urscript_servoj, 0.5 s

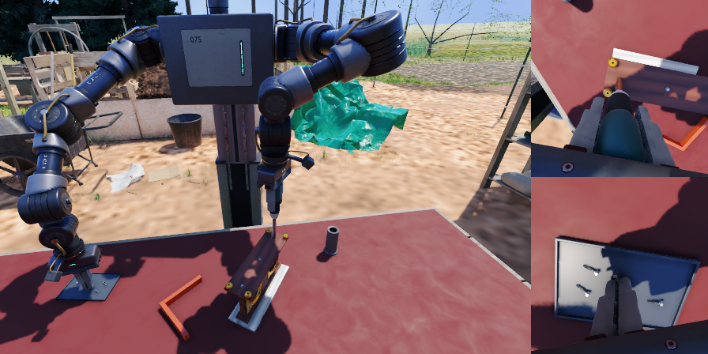R joints 61 29 -107 50 -50 -1 -89, 537 -370 22, -1 0 -100, 39 -92 0, 2. L joints 93 26 -117 116 -65 -8 63, 440 186 256, 0 0 -100, 91 -42 1, 34. Torso joints 909. Base. Camera 1036 199 665, -88 -5 -48, -5 100 -2
servoj([1.0592, 0.5108, -1.8661, 0.8812, -0.8741, -0.0215, -1.5457]) # right
rq_move(251) # right
servoj([1.6276, 0.4453, -2.0404, 2.0188, -1.1376, -0.1443, 1.0991]) # left
rq_move(176) # left
set_torso([0.909])
set_base([0.000, 0.000, 0.0000])

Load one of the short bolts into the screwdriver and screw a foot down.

servoj([1.0930, 0.6171, -1.8133, 1.1572, -0.8615, -0.1486, -1.4589]) # right
rq_move(255) # right
servoj([1.6520, 0.4455, -2.0289, 2.0319, -1.1581, -0.1155, 1.1227]) # left
rq_move(198) # left
set_base([0.000, 0.000, 0.0001])
